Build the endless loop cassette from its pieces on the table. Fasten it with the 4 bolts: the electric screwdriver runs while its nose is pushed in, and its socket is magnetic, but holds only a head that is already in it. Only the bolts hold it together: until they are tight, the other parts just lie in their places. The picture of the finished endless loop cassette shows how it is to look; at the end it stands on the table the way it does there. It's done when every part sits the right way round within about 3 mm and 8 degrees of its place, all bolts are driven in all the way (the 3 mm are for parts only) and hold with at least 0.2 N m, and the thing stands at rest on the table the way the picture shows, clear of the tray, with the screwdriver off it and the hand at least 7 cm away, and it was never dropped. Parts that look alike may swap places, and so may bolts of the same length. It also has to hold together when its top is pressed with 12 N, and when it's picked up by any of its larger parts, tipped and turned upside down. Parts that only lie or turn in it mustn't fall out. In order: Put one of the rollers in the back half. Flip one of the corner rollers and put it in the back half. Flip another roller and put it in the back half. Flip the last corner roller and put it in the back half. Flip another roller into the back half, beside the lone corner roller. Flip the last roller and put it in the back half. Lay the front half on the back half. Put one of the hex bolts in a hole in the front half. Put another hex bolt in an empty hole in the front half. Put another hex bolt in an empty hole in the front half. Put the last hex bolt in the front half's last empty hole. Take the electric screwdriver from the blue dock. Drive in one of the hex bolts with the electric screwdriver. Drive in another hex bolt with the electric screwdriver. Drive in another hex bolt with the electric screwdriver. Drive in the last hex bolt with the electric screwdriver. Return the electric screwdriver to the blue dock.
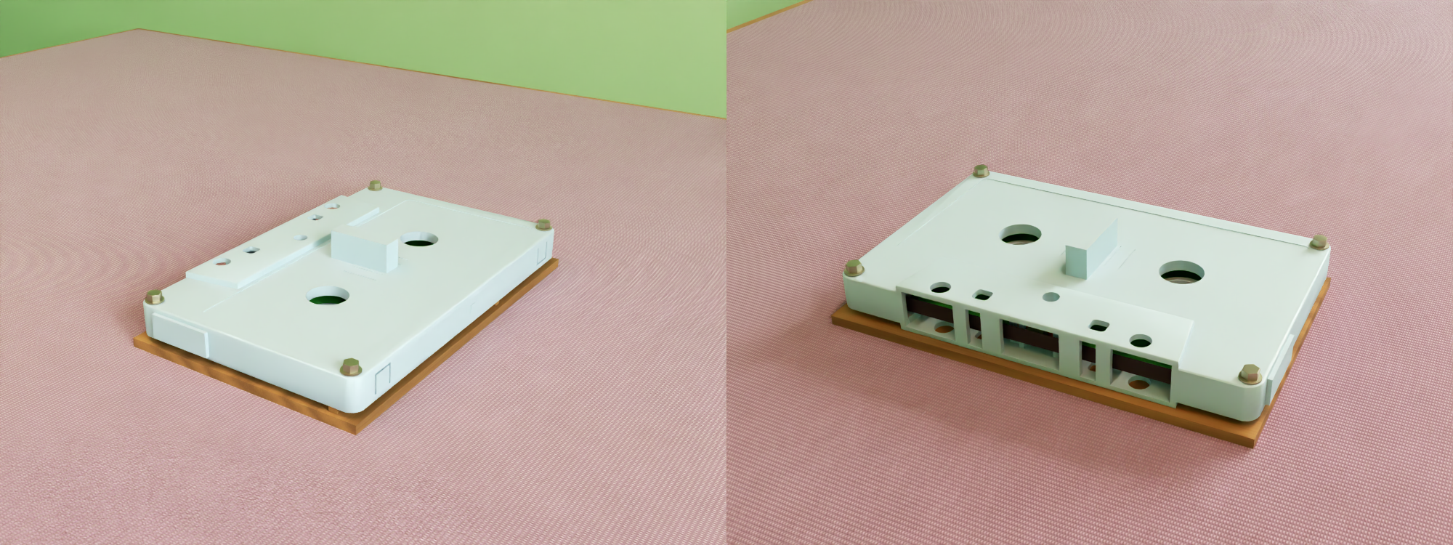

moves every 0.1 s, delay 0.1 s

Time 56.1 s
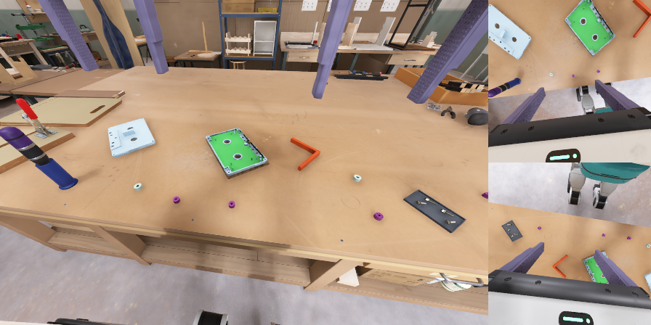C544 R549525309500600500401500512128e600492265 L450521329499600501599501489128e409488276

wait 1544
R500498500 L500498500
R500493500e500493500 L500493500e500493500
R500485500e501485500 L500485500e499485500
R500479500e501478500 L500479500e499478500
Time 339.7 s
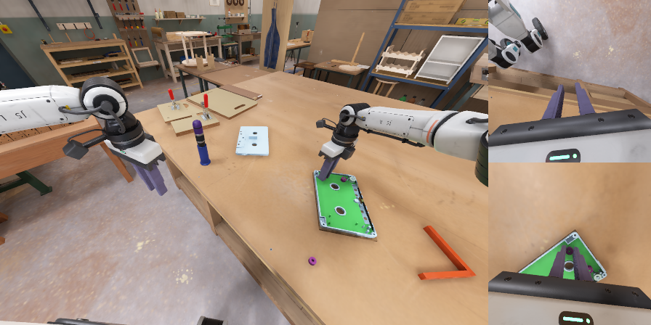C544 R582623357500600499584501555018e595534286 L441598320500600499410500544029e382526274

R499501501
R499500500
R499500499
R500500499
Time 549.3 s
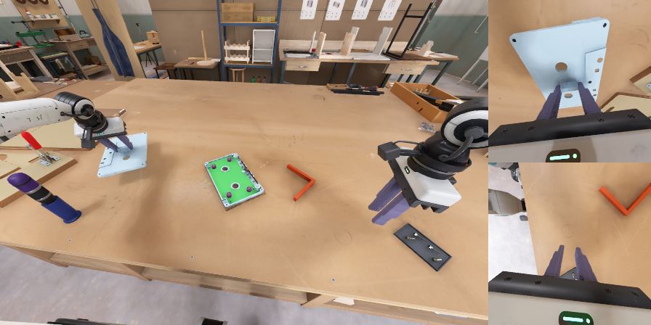C544 R590599302500600500529500596029e636536243 L379607381486588545404500471042e383531275

L526493479499526500500
L525493479500527500500
L525493478500527499500
L526493477500527499500
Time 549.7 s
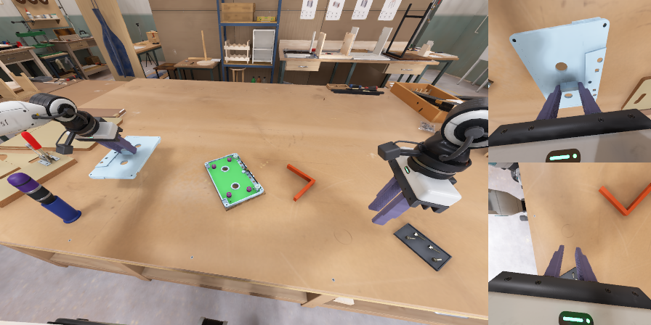C544 R590599302500600500529500596029e636536243 L388604373503588547400500506042e377532267

L526493477499526500500
L525493478499526500500
L525494479500527499500
L524495478500527499500
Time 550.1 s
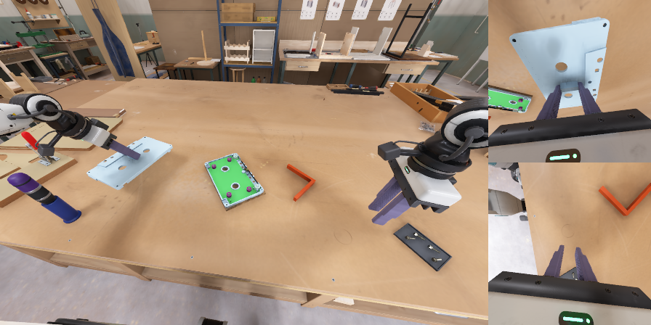C544 R590599302500600500529500596029e636536243 L400601363521589541411500545042e374533261

L525495478500526500500
L524496477500526500500
L523497477499527500500
L523498477499527500500
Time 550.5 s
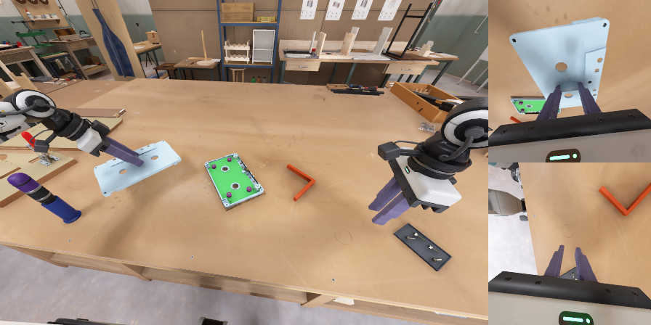C544 R590599302500600500529500596029e636536243 L411599353536588530436500577042e373534259

L523498477500526500500
L522498475500526500500e503496505
L522498476500526500500
L522498477500526500500
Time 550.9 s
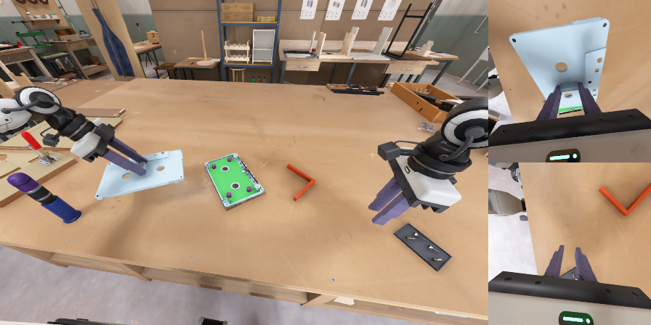C544 R590598302500600500529500596029e636536243 L421598343544589513472500596042e374533261

L522499475500527500500
L521499475500527500500
L520500477499526500500
L520500478499526500500
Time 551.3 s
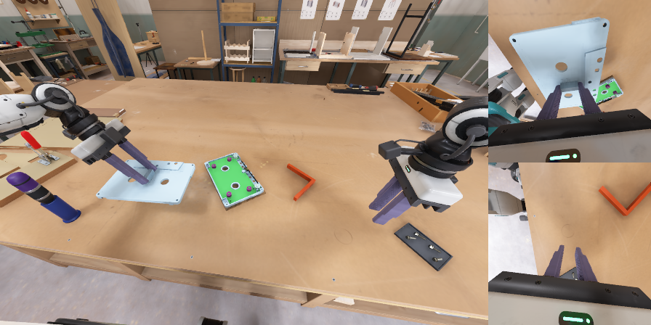C544 R590598302500600500529500596029e636536243 L430597332545589494512500599042e376532265

L520500478500526500500e509494513
Re500498501 L519500478500524500500
L516499479500523500500e508496512
L513499482500519500500
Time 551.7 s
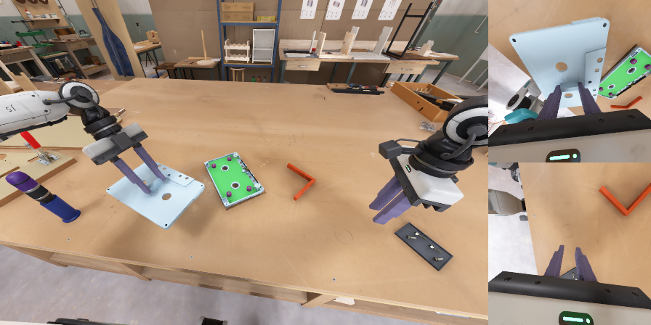C544 R590599302500600500529500596029e636537243 L440599321538589475553501585042e380530272

L508501488499513500500
L505498495500507499500
L502499498
L500499499500500500500
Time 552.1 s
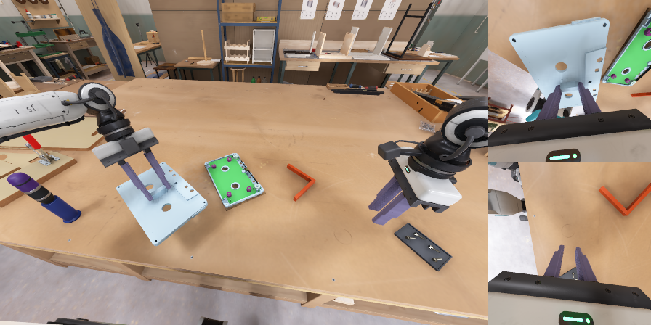C544 R590598302500600500529500596029e636536243 L443598317534589469567501574042e382530274

hold
hold
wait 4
B500500497
R503500497500501500500 L504500502500501500500 B500500487
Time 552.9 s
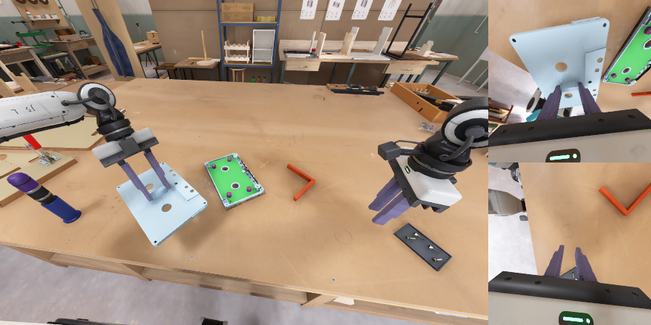C544 R590598302500600500529500596029e636536243 L443598317534589469567501574042e382530274

R510500490500503500500 L512500506500504500500 B500500470
R517500483500505500500 L521499510499506500500 B500500454
R520501480500506500500 L526499512500506500500 B500500442
R518500481500506500500 L523499510501505500500 B500500436
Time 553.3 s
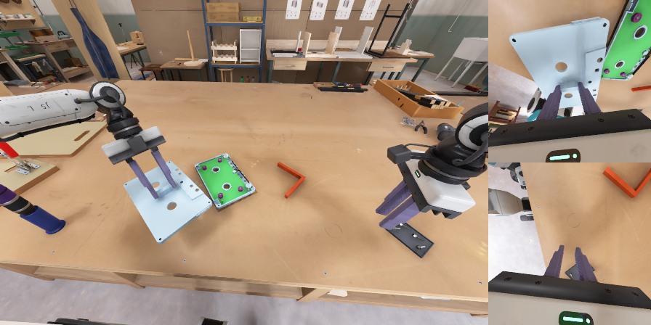C544 R595598297500600500534500594029e640537231 L449598320532588466571501570042e390530284

R512500486500504500500 L516500506501504500500 B500500435
R505500493 L508499503500502500500 B500500440
R498500501 L498499500500500500500 B500500451
R492500509499498500500 L488500496500497500500 B500500465
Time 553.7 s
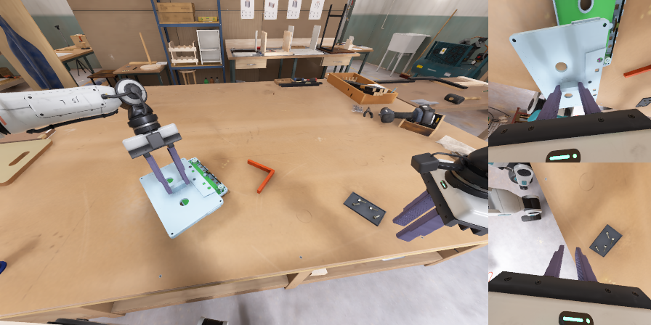C544 R599599292500600500539500592029e640537229 L455598323530589465575501566042e392529285

R485500516499495500500 L480500492501495500500 B500500482
R481500520500493499500e492495528 L476500489500494499500
R481499519500494499500 L477499489500494499500
R487499514500496500500 L483500492499495500500
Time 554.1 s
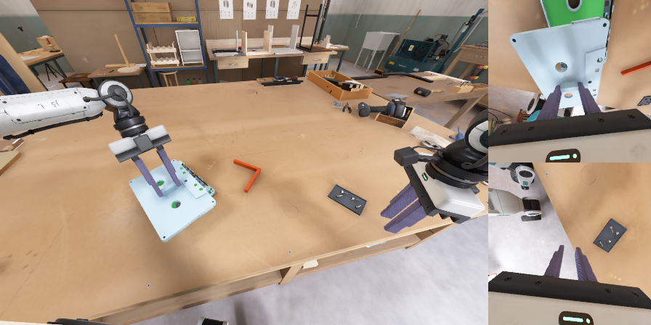C544 R592599300501600499532500595029e637536241 L446598319533589468570500572042e383531276

R494500506 L492499496
L498499498
hold
R500500500
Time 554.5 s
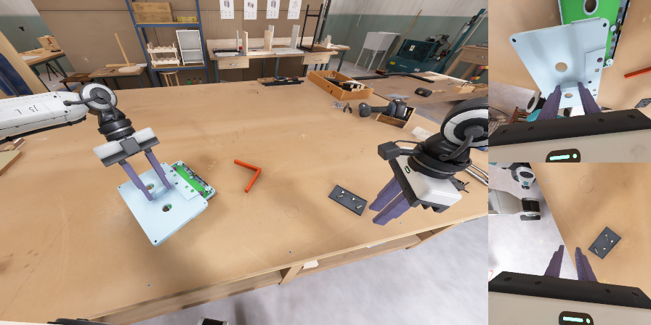C544 R590598302500600499530501596029e636536243 L443598317534589468567501574042e382531275

L500500500
R499500501
hold
R501500499
R501500499
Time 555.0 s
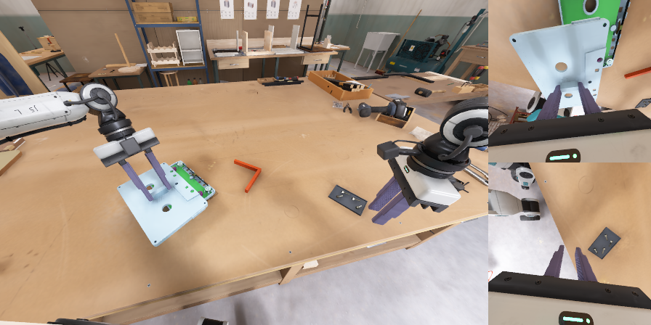C544 R589598302500600499530501596029e636536244 L443598317534589468567501574042e382531275

L500499500
hold
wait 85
L500500501
R502502503500497500500 L500501507
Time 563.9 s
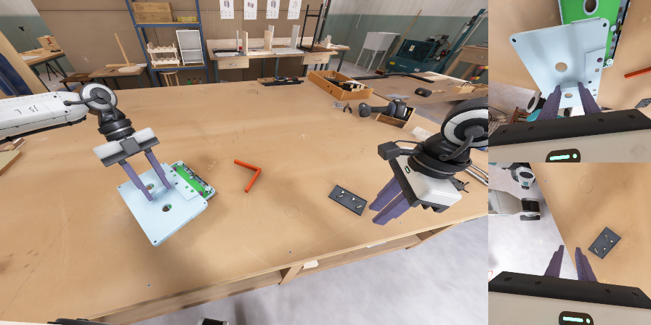C544 R590598302500600499530501596029e636536243 L443598317534589468567501574042e382531275

R505504507500494500503 L500504516
R508508512500490500500 L499509530
R510510517500486501497 L498512540
R512511520501484501500 L499513538501500500500
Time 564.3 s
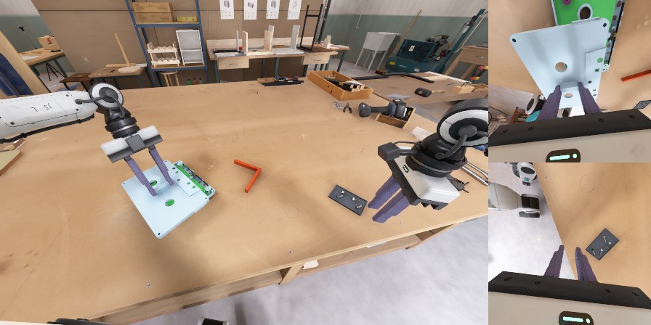C544 R592600305500600499521501598029e636536245 L443600324534588468567501574042e386532280

R513512520501483500496 L499512532
R512512519501483500500 L499509522
R511512520501483500500 L500507515
R510512517500485500500 L500510516
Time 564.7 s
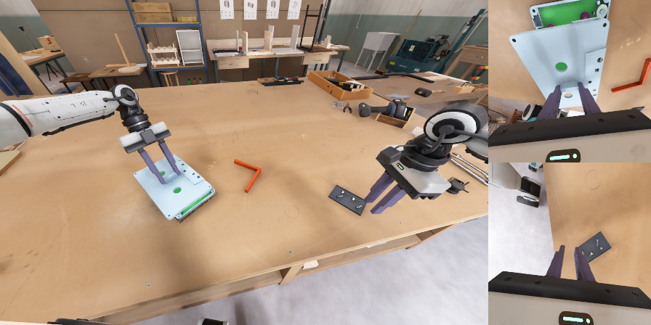C544 R597606315499600500492500600025e634539249 L442606339534588468568501574042e397535290

R508511514500488500500 L500514520
R506508511501491500500 L500516516
R505506507501493499503 L499513508
R505507507500493499500 L499507503
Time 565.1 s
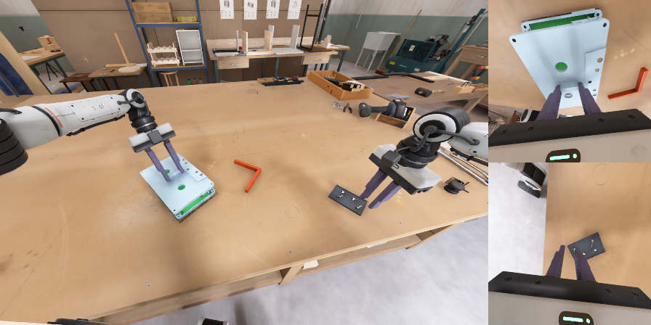C544 R600610320499600500477500597025e632540252 L442611345534588468568501574042e404538295

R506510509500492499497
R508517511500490500500 L500500500500501500500
R508523512501489500500
R506521508501492499500
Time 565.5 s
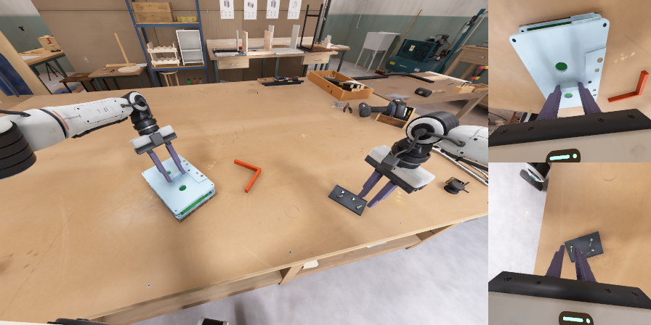C544 R603615324500600499464501593028e631542255 L442613346533589468568501573042e404539295

R503515503500496499500
R501507501
hold
R500500500
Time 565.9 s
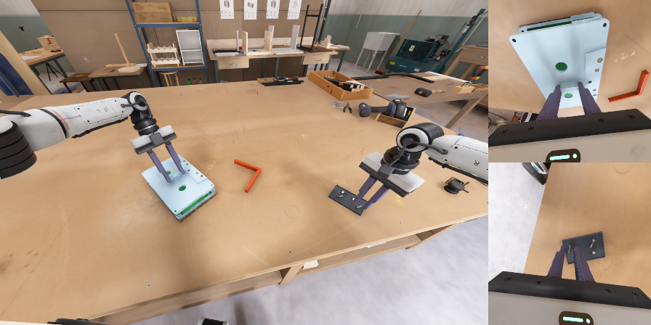C544 R605622326501600499457501590022e629544256 L442613346533589468568501573042e404539295

hold
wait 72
L498502502499500499500
L497505505497500497500
L497509504
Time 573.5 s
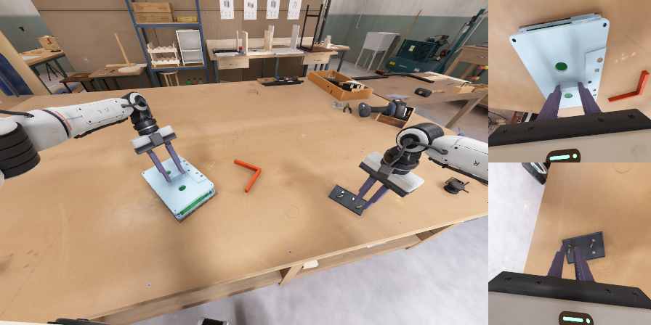C544 R605622326501600500457501590022e629544256 L441614347535587466568501573042e407541297

L498512502499500499500
L499510500
L500507500
L500504500
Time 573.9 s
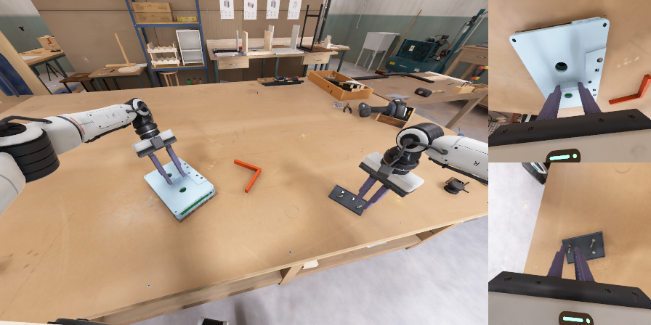C544 R605622326501600500457501590022e629544256 L441618347536586465568501573042e409544298

L500503499
L501502498500500499500
hold
L502501498
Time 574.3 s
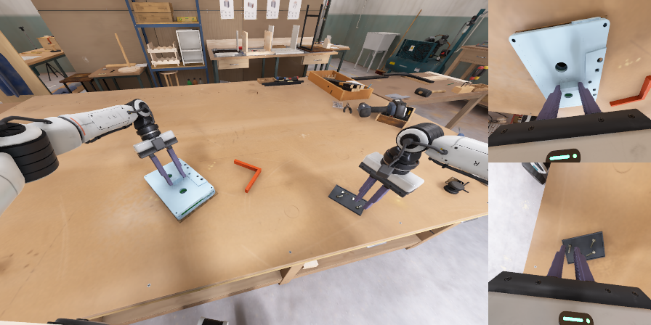C544 R605622326501600500457501590022e629544256 L441619347535587465568502573042e409544298

L502502498
L503502498
hold
L502502498499501499500
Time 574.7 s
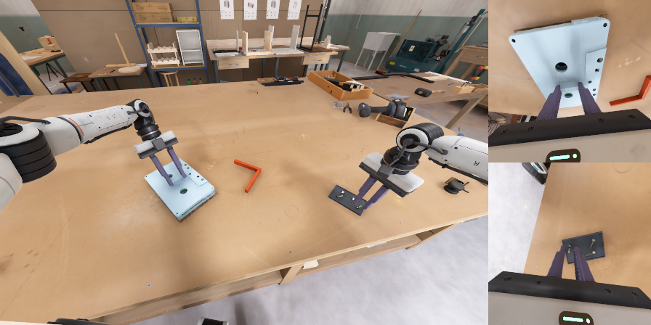C544 R605622326501600500457501590022e629544256 L442619347536587466568501573043e408544297

L500500499
L500500499500501501500
L501501499500500501500
L501501500500499501500
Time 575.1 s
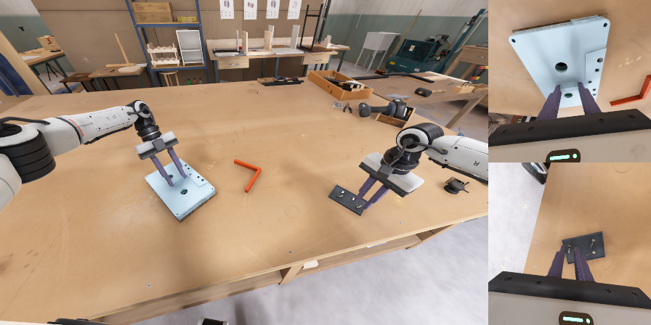C544 R605622326501600500457501590022e629544256 L442619347535587466568501573042e408544297

L501502500500499501500
L500502501
L498502502500501501500
L499502502501500501500
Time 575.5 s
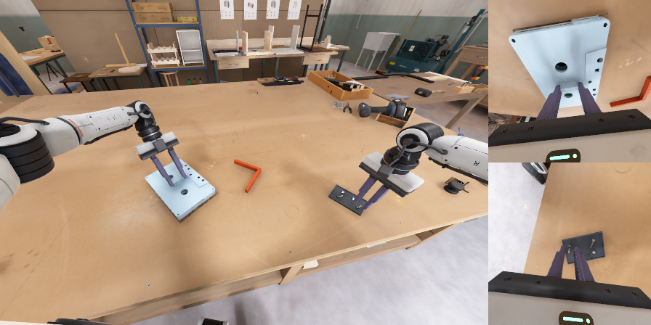C544 R605622327501600500457501590022e629544257 L442620347535588466568501573042e408544297

L500501500501498501500
L500501500501499501500e498495499
L500501501501501502500
L501501500501500502500
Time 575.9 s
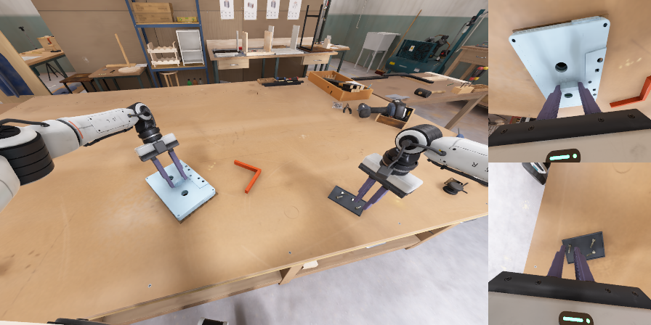C544 R605624326501600500457501590022e629546256 L442622347534588467568501573042e407545297

L502501499501499501500
hold
L501501499500501501500
L501502499
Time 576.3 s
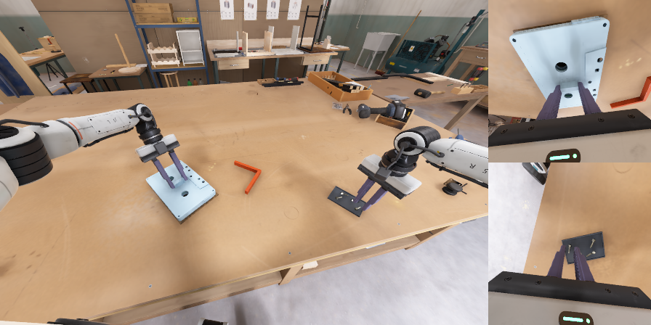C544 R605624326501600500457501590022e629545257 L442622347534588468568501573042e407544297

L501502500500500500500
hold
hold
hold
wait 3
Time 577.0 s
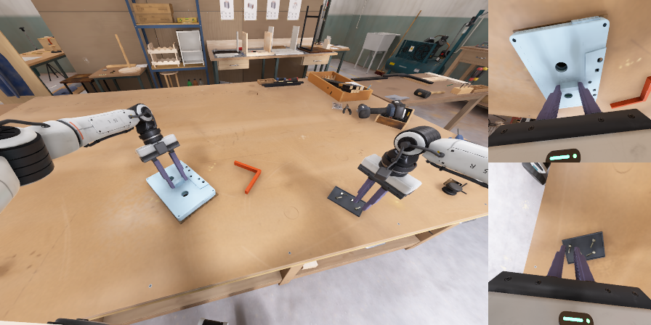C544 R605624327501600500457501590022e629545257 L442622347534588468568501573042e407545297

hold
hold
hold
hold
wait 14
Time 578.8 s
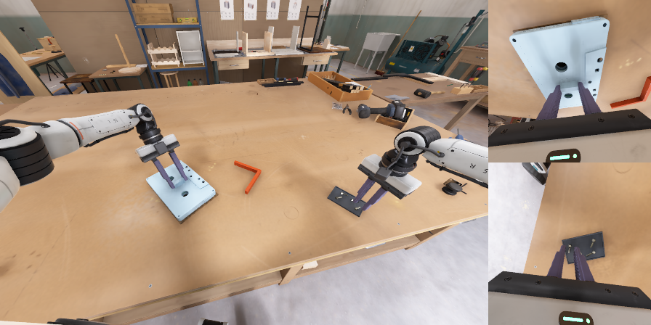C544 R605624327501600500457501590022e629545257 L442622347534588468568501573042e407545297

hold
hold
hold
hold
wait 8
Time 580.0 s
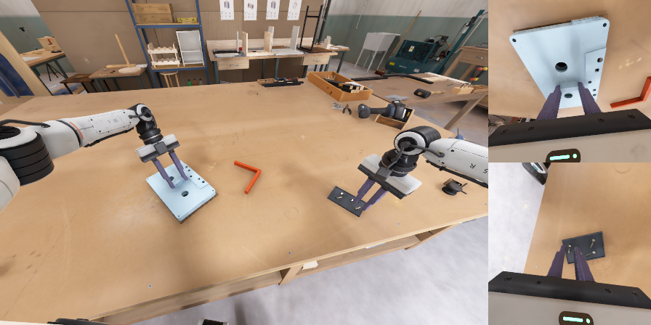C544 R605624327501600500457501590022e629545257 L442622347534588468568501573042e407545297

hold
hold
hold
hold
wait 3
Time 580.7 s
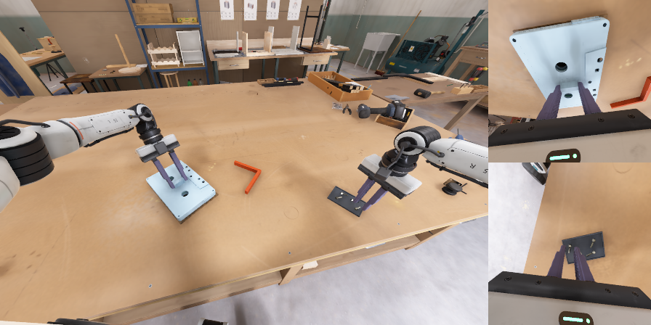C544 R605624327501600500457501590022e629545257 L442622347534588468568501573042e407545297

hold
hold
hold
hold
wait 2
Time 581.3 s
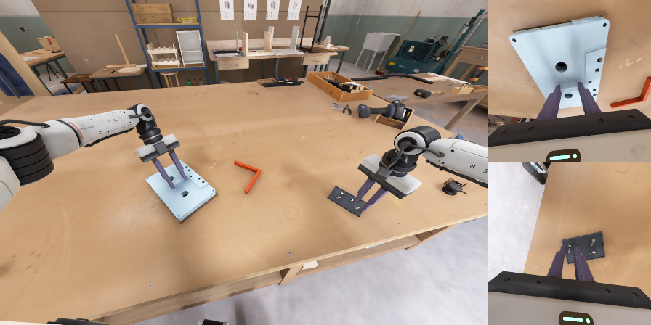C544 R605624327501600500457501590022e629545257 L442622347534588468568501573042e407545297

hold
hold
hold
hold
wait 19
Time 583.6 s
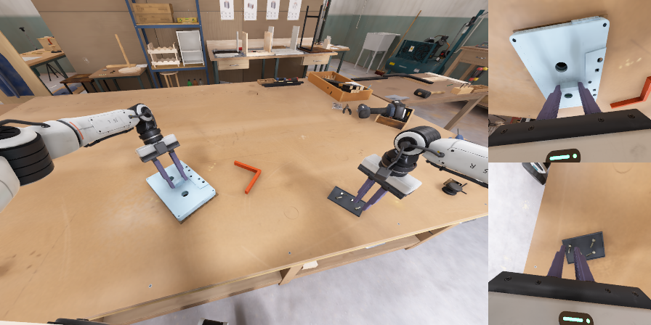C544 R605624327501600500457501590022e629545257 L442622347534588468568501573042e407545297

hold
hold
hold
hold
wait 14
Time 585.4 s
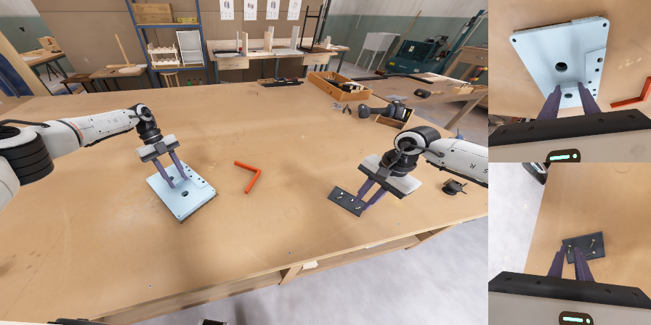C544 R605624327501600500457501590022e629545257 L442622347534588468568501573042e407545297

hold
hold
hold
hold
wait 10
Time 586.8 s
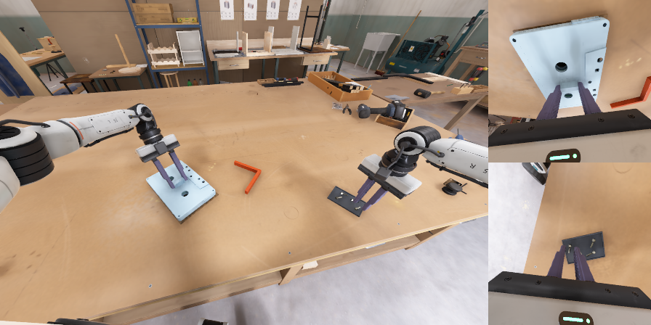C544 R605624327501600500457501590022e629545257 L442622347534588468568501573042e407545297

hold
hold
hold
hold
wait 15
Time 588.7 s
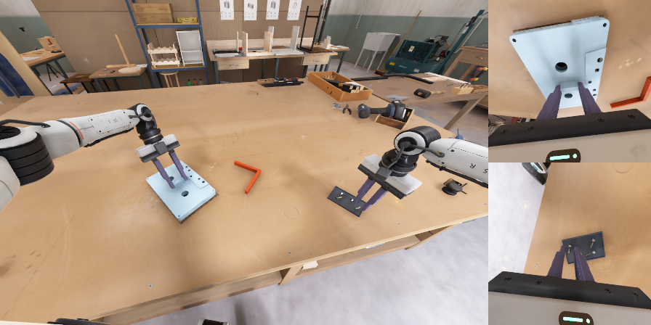C544 R605624327501600500457501590022e629545257 L442622347534588468568501573042e407545297

hold
hold
hold
hold
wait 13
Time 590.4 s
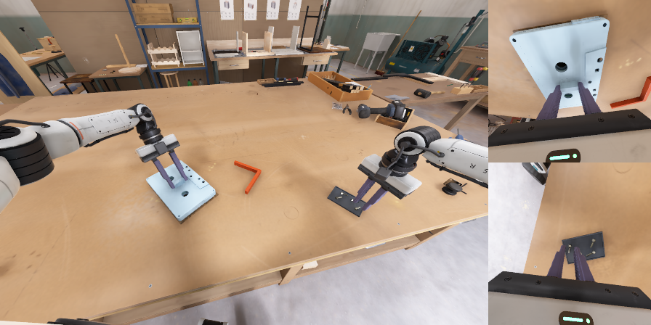C544 R605624327501600500457501590022e629545257 L442622347534588468568501573042e407545297

hold
hold
hold
hold
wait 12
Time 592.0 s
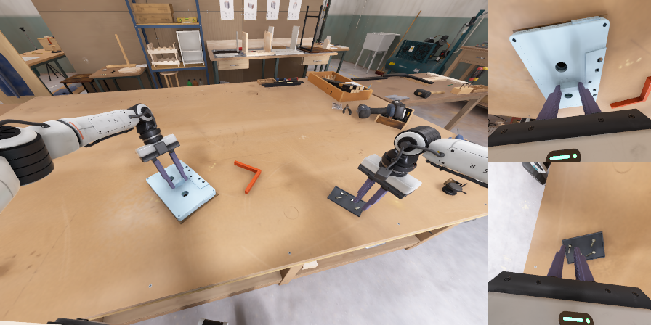C544 R605624327501600500457501590022e629545257 L442622347534588468568501573042e407545297

hold
hold
hold
hold
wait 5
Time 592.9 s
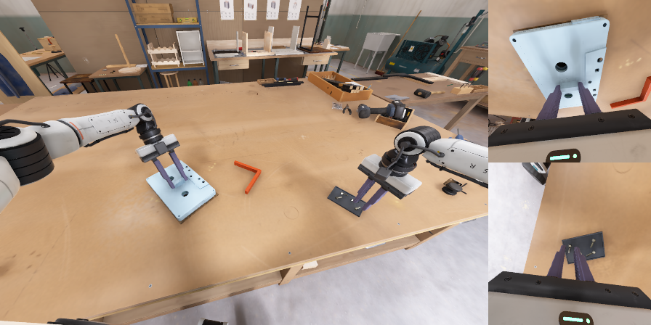C544 R605624327501600500457501590022e629545257 L442622347534588468568501573042e407545297

hold
hold
hold
hold
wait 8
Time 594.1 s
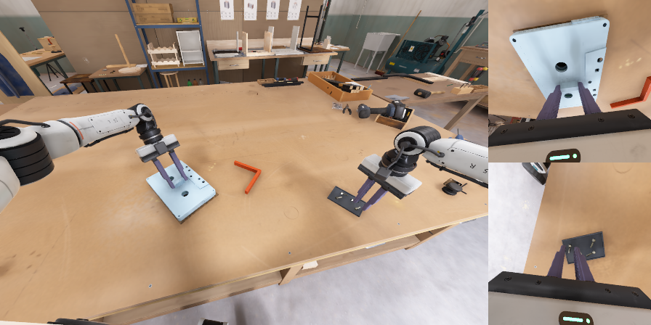C544 R605624327501600500457501590022e629545257 L442622347534588468568501573042e407545297

hold
hold
hold
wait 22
R500501500500500500503
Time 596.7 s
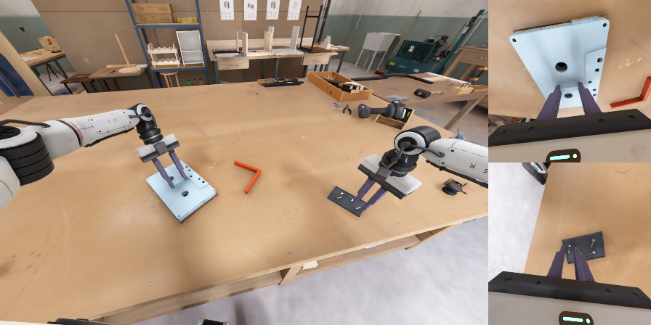C544 R605624327501600500457501590022e629545257 L442622347534588468568501573042e407545297

R499502500498499499500
R499505499496498498493
R498507499494497497500
R498509499493497497492
R498510500495498498500
